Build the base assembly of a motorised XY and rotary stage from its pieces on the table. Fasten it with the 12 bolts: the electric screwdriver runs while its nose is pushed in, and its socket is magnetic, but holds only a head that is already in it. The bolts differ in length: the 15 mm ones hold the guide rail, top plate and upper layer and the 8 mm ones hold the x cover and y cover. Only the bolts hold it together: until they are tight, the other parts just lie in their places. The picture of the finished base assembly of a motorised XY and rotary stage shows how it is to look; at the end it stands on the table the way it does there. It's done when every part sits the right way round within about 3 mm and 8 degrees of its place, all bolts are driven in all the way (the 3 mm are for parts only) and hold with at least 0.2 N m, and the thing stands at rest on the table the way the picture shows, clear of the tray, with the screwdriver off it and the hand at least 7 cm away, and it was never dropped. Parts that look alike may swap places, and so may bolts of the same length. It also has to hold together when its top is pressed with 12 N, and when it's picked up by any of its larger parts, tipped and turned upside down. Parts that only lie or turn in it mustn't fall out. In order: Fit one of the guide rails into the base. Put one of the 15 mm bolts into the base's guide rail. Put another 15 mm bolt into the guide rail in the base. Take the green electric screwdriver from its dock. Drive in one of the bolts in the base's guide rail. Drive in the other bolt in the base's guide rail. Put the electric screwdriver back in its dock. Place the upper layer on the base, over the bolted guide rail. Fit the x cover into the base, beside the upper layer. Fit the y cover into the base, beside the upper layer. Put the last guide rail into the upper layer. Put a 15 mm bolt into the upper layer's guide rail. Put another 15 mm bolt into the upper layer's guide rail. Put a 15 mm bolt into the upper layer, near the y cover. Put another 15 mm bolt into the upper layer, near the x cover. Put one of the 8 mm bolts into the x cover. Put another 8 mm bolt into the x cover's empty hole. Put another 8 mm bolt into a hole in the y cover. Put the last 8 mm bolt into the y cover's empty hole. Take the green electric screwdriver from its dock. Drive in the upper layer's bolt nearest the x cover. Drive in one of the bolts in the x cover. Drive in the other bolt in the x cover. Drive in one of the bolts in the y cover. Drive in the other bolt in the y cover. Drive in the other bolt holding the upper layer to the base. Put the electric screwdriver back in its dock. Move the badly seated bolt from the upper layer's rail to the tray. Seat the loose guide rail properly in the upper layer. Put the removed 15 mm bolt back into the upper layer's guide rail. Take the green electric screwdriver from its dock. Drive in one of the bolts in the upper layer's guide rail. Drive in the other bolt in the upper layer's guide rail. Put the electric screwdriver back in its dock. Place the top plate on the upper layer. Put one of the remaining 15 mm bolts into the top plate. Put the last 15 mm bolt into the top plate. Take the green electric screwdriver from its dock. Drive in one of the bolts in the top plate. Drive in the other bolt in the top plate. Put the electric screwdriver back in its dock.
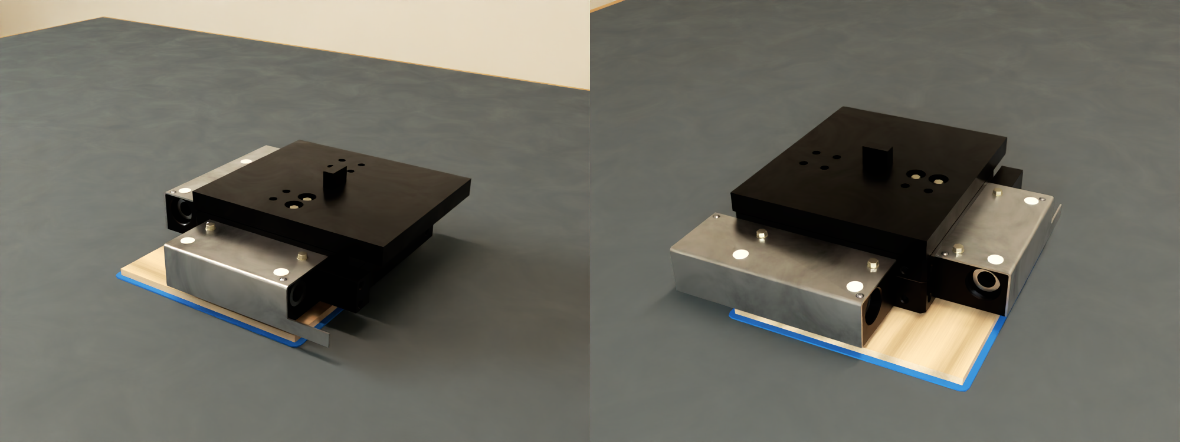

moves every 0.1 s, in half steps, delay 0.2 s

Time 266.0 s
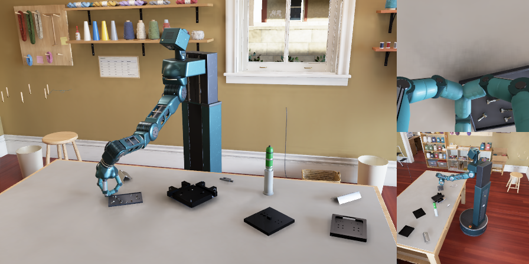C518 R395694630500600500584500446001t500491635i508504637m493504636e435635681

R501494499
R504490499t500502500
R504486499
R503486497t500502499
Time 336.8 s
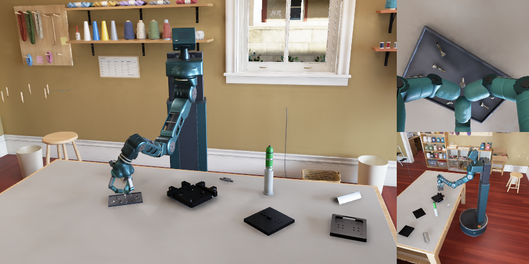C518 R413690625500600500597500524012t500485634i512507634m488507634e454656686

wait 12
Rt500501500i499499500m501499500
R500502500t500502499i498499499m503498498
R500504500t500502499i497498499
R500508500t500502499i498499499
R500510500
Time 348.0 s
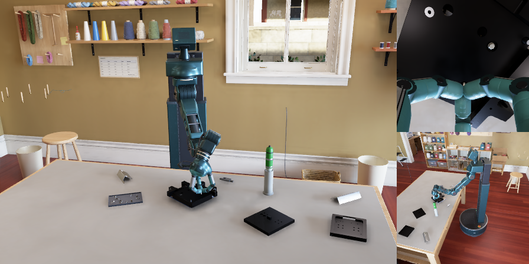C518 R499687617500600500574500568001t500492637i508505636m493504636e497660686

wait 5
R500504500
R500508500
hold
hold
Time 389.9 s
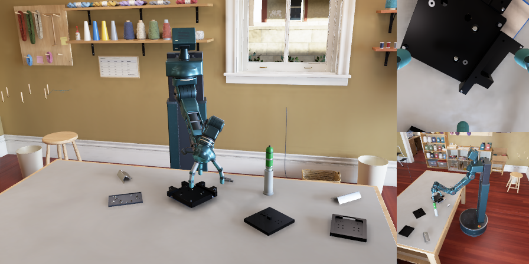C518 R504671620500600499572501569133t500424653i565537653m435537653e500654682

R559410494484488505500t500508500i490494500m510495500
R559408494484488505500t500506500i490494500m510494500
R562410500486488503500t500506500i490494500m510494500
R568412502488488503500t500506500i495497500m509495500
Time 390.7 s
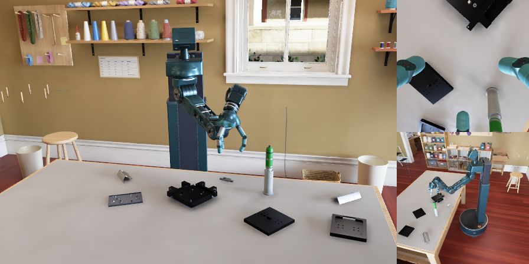C518 R530635620497598481560517578094t500441653i548528653m455526653e521635679

R599480526512480497500t500508500i496498500m504498500
R602494531518478497500t500501500i496498500m504498500
R602508537522478499500t500510498i484491497m515492497
R598516538522476501500t500519496i474485493m526485493
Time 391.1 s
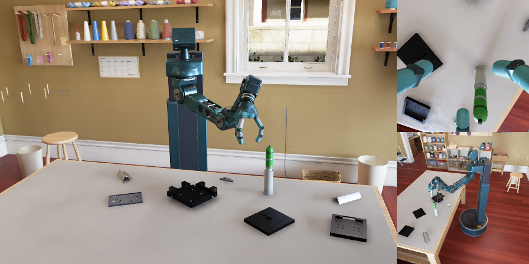C518 R550629625499599486549512586080t500451653i542524653m458524653e531624682

R591528526516476501500t500501500i503502500m498501500
R582540507508474499500
R556562496502482498500
R524580494m493504501
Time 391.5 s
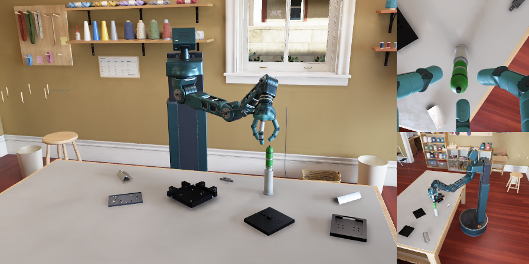C518 R570633631499600500534500594055t500460651i530517651m471517651e539614686

R504594494498498498500
R500590496
R500574498
R500554500
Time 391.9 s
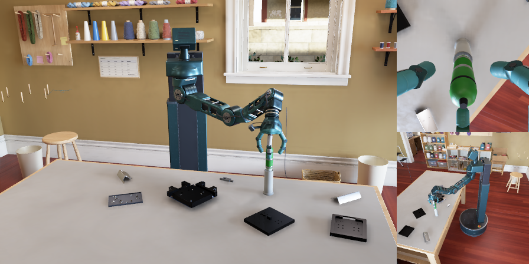C518 R575650630500600500528500596076t500453652i540523652m460523652e540620688

R498532502
hold
hold
hold
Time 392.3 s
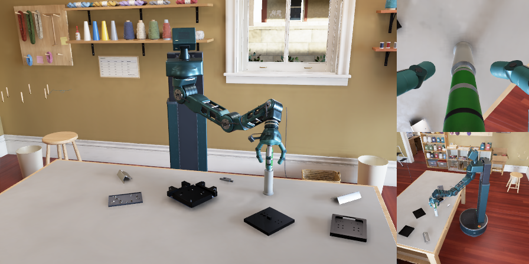C518 R575659630500600500528500596076t500453652i540523652m460523653e538629690

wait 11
Rt500501500i499500500m501499500
R498504500t500505500i496498500m504498500
R496510500t500506500i495497500m505497500
R496514500t500506500i491495500
R498514500t500505500i496498500m504497500
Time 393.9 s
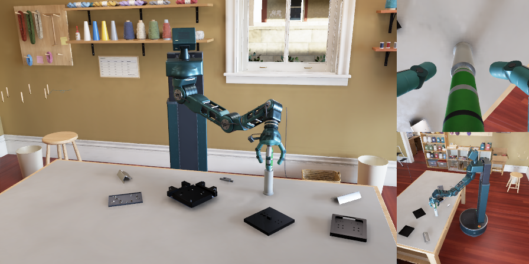C518 R575660630500600500528500596071t500456652i538522652m462522653e538629690

R500510500t500505500i496498500m504497500
R500506500t500502500i499500500m502499500
Rt500508498i489494497m510494497
Rt500516495i479488493m520489493
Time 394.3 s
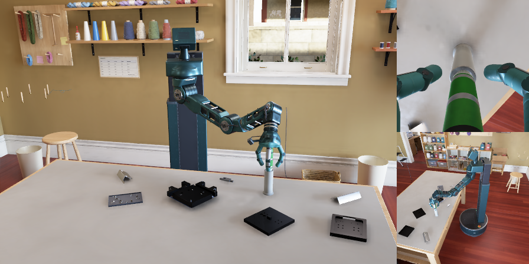C518 R575662630500600500528500596058t500463652i533519652m467519653e537631690

Rt500521493i474485489m525485489
Rt500522492i474485487m526485487
Rt500491504i510506505m490506505
Rt500491505i508505505m492505505
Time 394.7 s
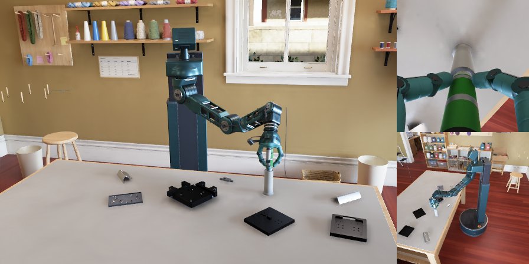C518 R575663630500600500528500596026t500478648i518510648m482511648e537631690

Rt500503500i493496499m506496499
Rt500519492i476486487m523486487
Rt500526487i469482480m531482480
Rt500520490m527485483
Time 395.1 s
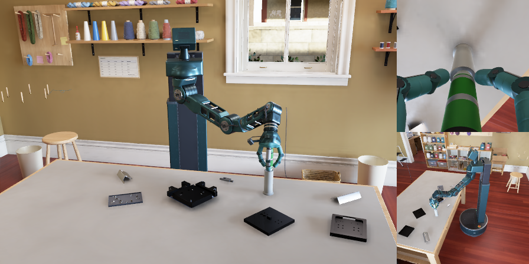C518 R575662630500600500528500596029t500476651i519511651m481511650e537631690

Ri473485482
hold
hold
Rm526485483
R500496500
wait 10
Ri473485482
Ri473485482
Ri473485482
Ri473485482
Ri473485482
Ri473485482
Ri473485482
Ri473485482
Ri473485482
Ri473485482
Ri473485482
Ri473485482
Ri473485482
Ri473485482
Ri473486482m527486482
Ri473486482m527486482
Ri473486482m527486482
Ri473486482m527486482
Ri473486482m527486482
Ri473486482m527486482
Ri473486482m527486482
Ri473486482m527486482
Ri473486482m527486482
Ri473486482m527486482
Ri473486482m527486482
Ri473486482m527486482
Ri473486482m527486482
Ri473486482m527486482
Ri473486482m527486482
Ri473486482m527486482
Ri473486482m527486482
Ri473486482m527486482
Ri473486482m527486482
Ri473486482m527486482
Ri473486482m527486482
Ri473486482m527486482
R500488500i473486482m527486482
R500474498i473486482m527486482
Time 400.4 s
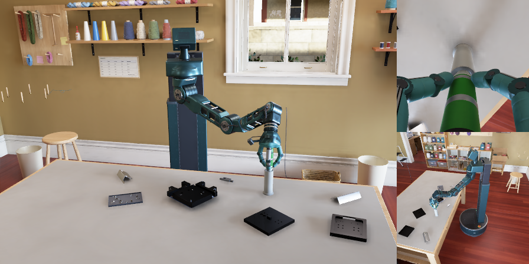C518 R575662630500600500528500596024t500479650i518510650m482510650e537631690

R498456500i473486482m527486482
R498446500i473486482m527486482
R498430502i473486482m527486482
R498412502i473486482m527486482
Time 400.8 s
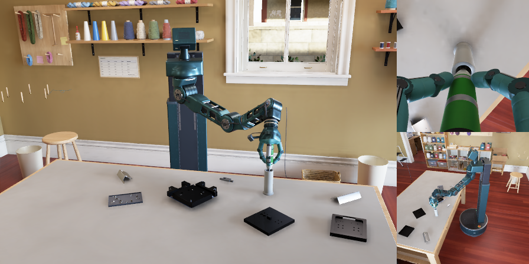C518 R575657630500600500528500596024t500479650i517510650m482510650e538629690

R500400500i473486482m527486482
R500400500i473486482m527486482
R500416500i473486482m527486482
R500438500i473486482m527486482
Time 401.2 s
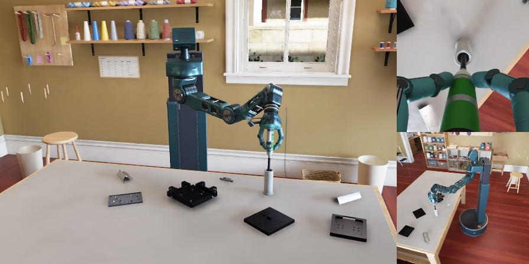C518 R575639630500600500528500596024t500479650i517510650m482510650e540618688

R500464500i473486482m527486482
Ri473486482m527486482
Ri473486482m527486482
Ri473486483m527486482
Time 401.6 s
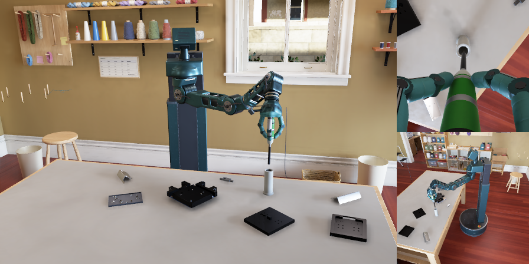C518 R575628630500600500528500596024t500479650i517510650m482510650e540606687

Ri473486483m527486482
Ri473486482m527486482
R500490502i473486482m527486482
R500480500i473487482m527486482
R500466500i473487482m527486482
R498456500t500519491i473487482m527486482
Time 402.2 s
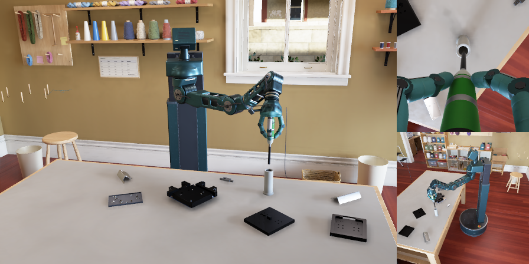C518 R575628630500600500528500596024t500479650i517510650m482510650e541606687

R498442502i473487482m527486482
R498434502i473487482m528486482e500440500
R500428502i473487482m528486482e500434498
R500424500i473487482m528486482e502430498
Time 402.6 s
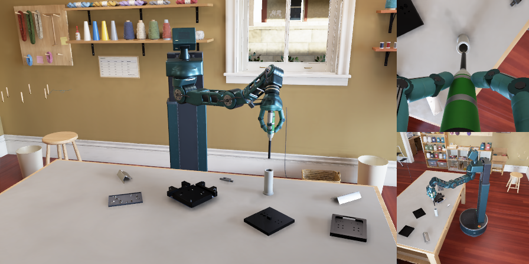C518 R575620630500600500528500596024t500479650i517510650m482510650e540597687

R500426500i473487482m528486482e502430496
R500424500i473487482m528486482e502430496
R500428500i473487482m528486482e504434494
R500432500i473487482m528486482e504438494
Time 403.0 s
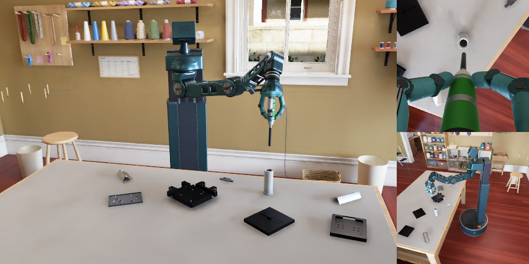C518 R575605630500600499528501596024t500479650i517510650m482510650e540582687

R500438500i473487482m528486481e506448492
R500448500i473487482m528486481e506456492
R500458500i473487482m528486482e506468492
R502472498i472487482m528486482e506480492
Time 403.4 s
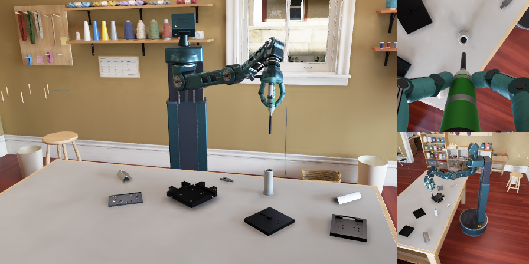C518 R574592630501600499528501596024t500479650i517510650m482510650e540568688

Ri472487482m528486481e506492492
R500496500i472487482m528486481e504502494
Ri472487482m528486481
Ri472487482m528487482
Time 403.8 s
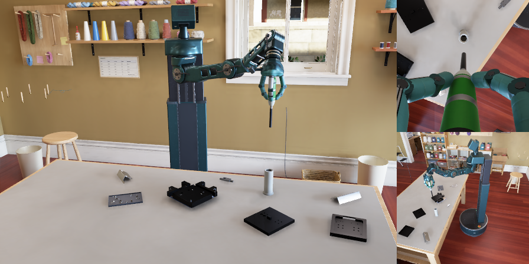C518 R575586630501600499528501596024t500479650i517510650m482510650e540563687

Ri472487482m528487482
Ri472487482m528487481
Ri472487482m528487481
Ri472487482m528487481
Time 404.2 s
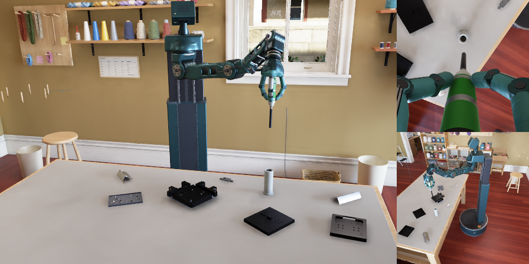C518 R575586630500600500528500596024t500479650i517510650m482510650e540563687

R498498500i472487482m528487481
R482510501500502500500i472487482m528487481
R464526500500506500500i472487482m528487481
R440542498500508500500i472487482m528487481
R424550495500510500500i472487482m528487481
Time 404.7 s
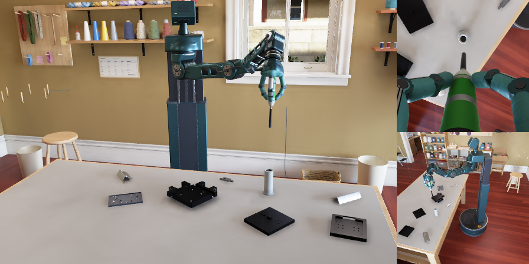C518 R574587630500600500528500596024t500479650i517510650m482510650e540565687

R413556488496510500500i472487482m528487481
R409558480490510499500i472487482m528487481
R407558478490508499500i472487482m528487481
R409558482492510499500i473487482m528487481
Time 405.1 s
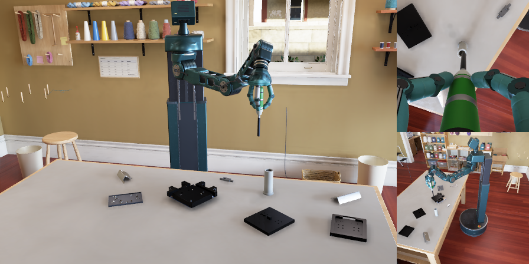C518 R560597629501600498535502594024t500479650i517510650m482510650e535585683

R409556486496510502500i473487482m528487481
R408558490498512502500i473487482m528487481
R410558494500512502500i473487482m528487481
R410558500500512500500i473487482m528487481
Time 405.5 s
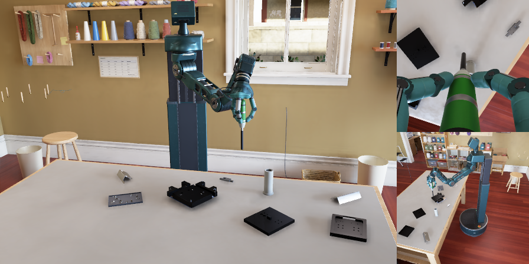C518 R541609625501600492541507591024t500479650i517510650m482510650e524602682

R410560504502512500500i473487482m528487481
R411560508504514500500i473487482m528487481
R413562511506514500500i473488482m528487481
R415562515508516501500i473488482m528487481
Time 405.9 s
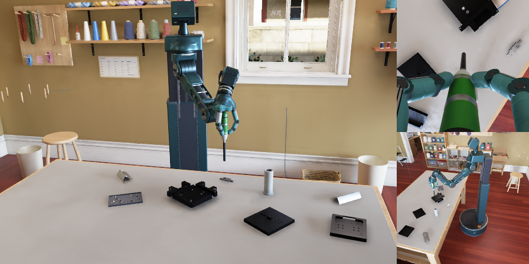C518 R522622624500600492549507587024t500479650i517510650m482510650e512616683

R415562517510516499500i473488483m528487482
R417562517510516499500i473488483m528487482
R419560513508514501500i473488482m528487481
R426556505504512500500i473488482m528487481
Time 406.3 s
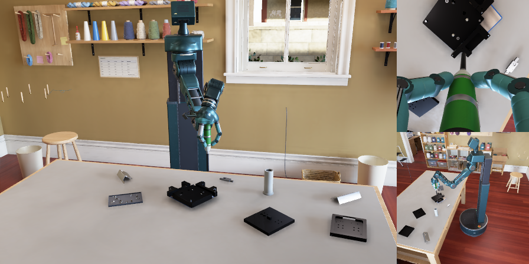C518 R505635627500600497558502582024t500479650i517510650m482510650e501626686

R448546501i473488482m528487481
R472538502500504500500i473488483m528487482
R490522501i473488483m528487482
Ri473488482m528487481
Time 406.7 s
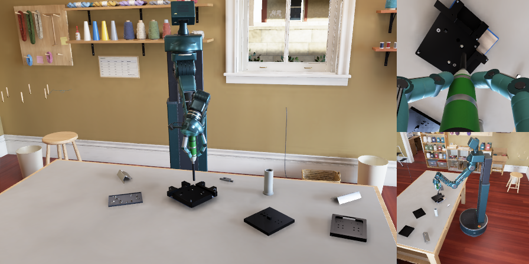C518 R490647628501600501564499577024t500479650i517510650m482510650e492632690

Ri473488482m528487481
Ri473488482m528487481
Ri473488483m528487482
Ri473488483m528487482
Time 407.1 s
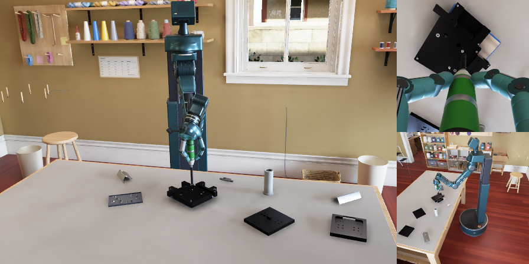C518 R489650628501600500565499576024t500479650i517510650m482510650e491634692

Ri473488482m528487481
Ri473488482m528487481
Ri473488483m528487482
Ri473488483m528487482
Ri473488482m528487481
Ri472488482m528487481
Ri473488483m528487482
Ri473488483m528487482
Ri473488482m528487481
Ri472488482m528487481
Ri472488483m528487482
Ri473488483m528487482
R500508500498500500500i473488482m528487481
R500518502496500500500i473488482m528487481
R502524502496500500500i473488482m528487481
R502520502496500500500i473488483m528487482
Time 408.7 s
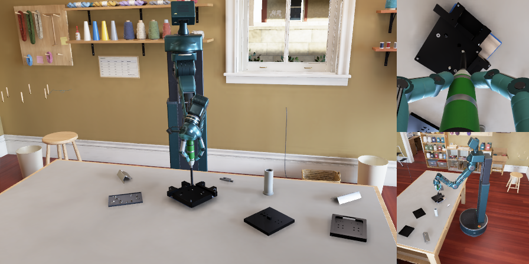C518 R489651628501600500565500576024t500479650i517510650m482510650e491634692

R500514502i473488483m528487482
R500504500498500500500i473488482m528487481
Ri472488482m528487481
Ri472488482m528487481
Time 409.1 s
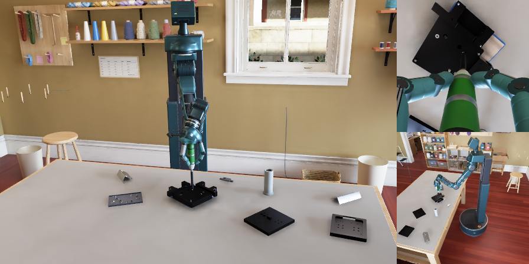C518 R489655629501600498565501576024t500479650i517510650m482510650e490637695

Ri473488482m528487481
Ri473488482m528487481
Ri473488483m528487482
Ri472488483m528487482
Ri472488482m528487481
Ri472488482m528487481
Ri472488482m528487481
Ri472489482m528487481
R500498502i472489482m528487481
R498500502i472489482m528487481
Ri472489482m528487481
Ri472489483m528487482
Ri472489483m528487482
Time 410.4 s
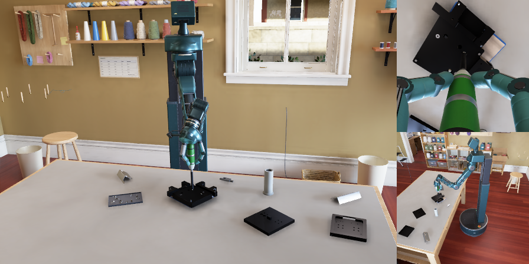C518 R489655629501600497565502576024t500479650i517510650m482510650e490637695

Ri472489482m528487481
Ri472489482m528487481
Ri472489482m528487481
R502498502i472489483m528487482
Ri472489483m528487482
Ri472489482m528487481
Ri472489482m528487481
Ri472489482m528487481
Ri472489483m528487482
Ri472489483m528487482
R500500502i472489483m528487482
R500506502i472489482m528487481
R500510500i472489482m528487481
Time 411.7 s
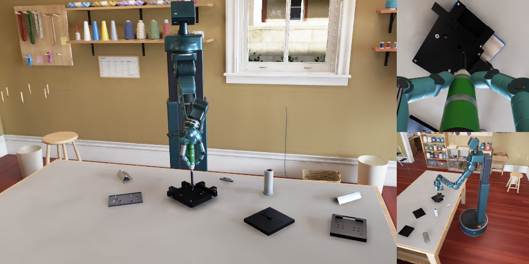C518 R489655629501600497565502576024t500479650i517510650m482510650e490637696

R500510500i472489482m528487481
R500512500i472489483m528487482
R500514500i472489483m528487482
Ri472489483m528487482
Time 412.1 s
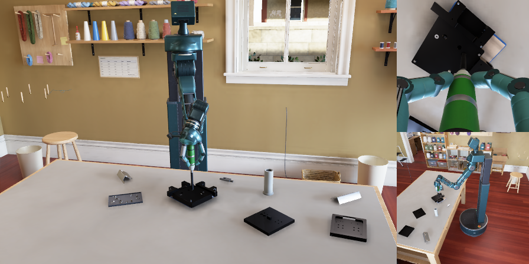C518 R489656629501600497565502576024t500479650i517510650m482510650e490638696

Ri472489483m528487482
R500508500i472489483m528487482
R500510502i472489483m528487482
Ri472489483m528487482
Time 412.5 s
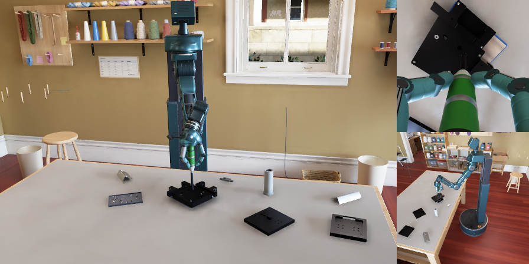C518 R489657629501600497565502576024t500479650i517510650m482510650e490638697

R500510500i472489483m528487482
R500510500i472489483m528487482
R500512500i472489483m528487482
Ri472489483m528487482
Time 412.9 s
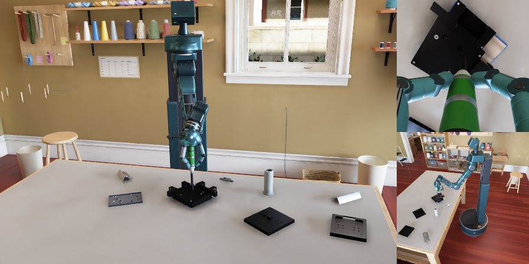C518 R489658629501600497565502576024t500479650i517510650m482510650e490638697

R500512500i472489483m528487482
R500512500i472489483m528487482
Ri472489483m528487482
Ri472489483m528487482
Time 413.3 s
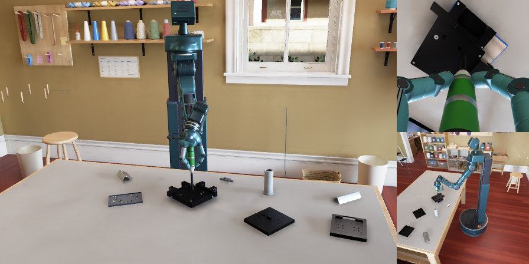C518 R489658629501600497565502576024t500479650i517510650m482510650e490639697

R500512500i472489483m528486482
Ri472489483m528486482
Ri472489483m528486482
Ri472489483m528486482
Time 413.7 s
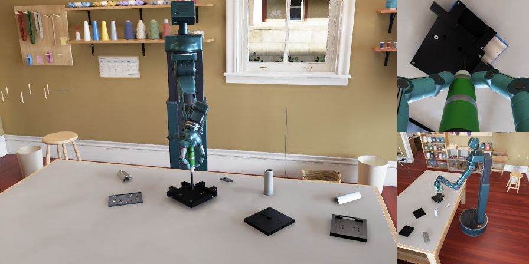C518 R489658629501600497565502576024t500479650i517510650m482510650e490639697

Ri472489483m528486482
Ri472489483m528486481
Ri472489483m528486481
Ri472489483m528486482
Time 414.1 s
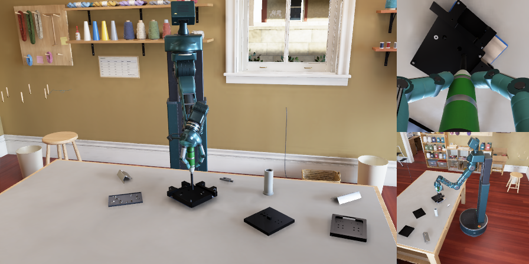C518 R489659629501600497565502576024t500479650i517510650m482510650e490639697

Ri472489483m528486482
Ri472489483m528486482
Ri472489483m528486481
R500510500i472489483m528486481
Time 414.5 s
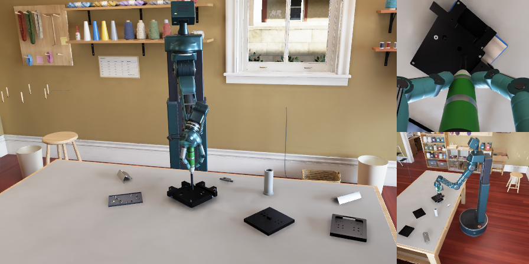C518 R489659629501600497565502576024t500479650i517510650m482510650e490639697

Ri472489483m528486482
R500512502i472489483m528486482
Ri472489483m528486481
R500510500i472489483m528486481
